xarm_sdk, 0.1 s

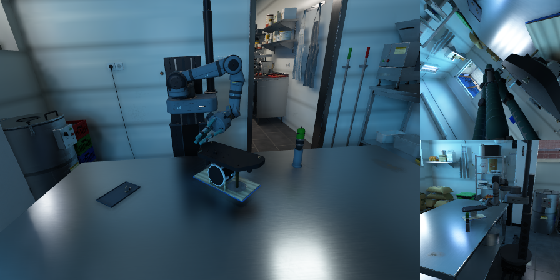R 444 84 174, 73 -64 -24, -18 16 -97, 17. Base. Camera 1293 115 512, -93 2 -37, 4 100 -5
arm.set_servo_cartesian([443.5, 84.2, 174.0, -103.8, -0.1, -131.0])
arm.set_gripper_position(114)
base.move(0.0, 0.0, 0.0)

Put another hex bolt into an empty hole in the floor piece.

arm.set_servo_cartesian([443.5, 84.2, 178.0, -105.0, 2.1, -133.1])
